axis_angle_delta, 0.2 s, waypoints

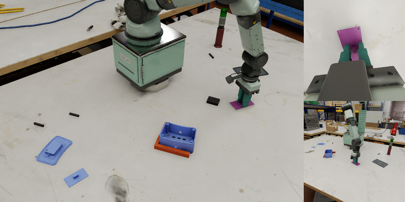R 395 203 20, 1 0 -100, 96 -29 1, 22. Camera 875 -688 816, -59 48 -65, 63 78 0

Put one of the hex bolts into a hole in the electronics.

position: -0.1 -0.1 0.6
